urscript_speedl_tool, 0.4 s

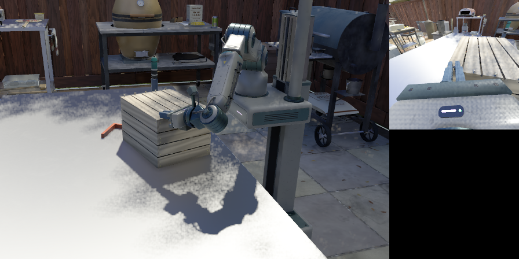R -95 456 1263, -73 18 66, 66 -5 75, 6. Base. Camera 662, 1 37 93, 100 -2 0

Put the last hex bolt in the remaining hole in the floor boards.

speedl(in_tool([-0.007, 0.001, 0.001, 0.00, -0.03, 0.00]), a=5)
rq_move(255)
set_base([0.000, 0.000, 0.000])
